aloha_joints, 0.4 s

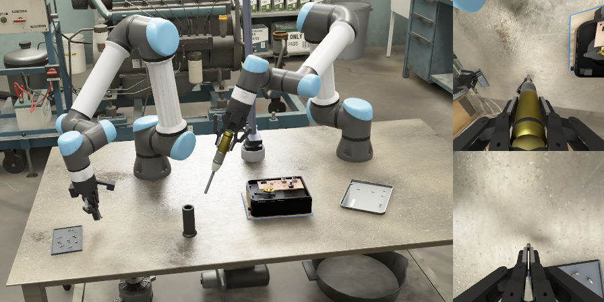R joints -47 8 126 125 87 51, 443 -611 58, -7 16 -99, 99 -13 -9, 2. L joints 43 15 93 132 78 33, 425 -168 269, 14 -41 -90, 23 90 -37, 37. Camera 2127 -376 1045, -90 11 -43, 14 99 -3
[0.746, 0.267, 1.631, 2.296, 1.362, 0.581, 0.43, -0.814, 0.142, 2.198, 2.173, 1.512, 0.890, 0.02]

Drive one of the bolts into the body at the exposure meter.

[0.676, 0.056, 2.141, 2.880, 1.203, 0.585, 0.32, -0.792, 0.112, 2.221, 1.903, 1.332, 0.737, 0.01]
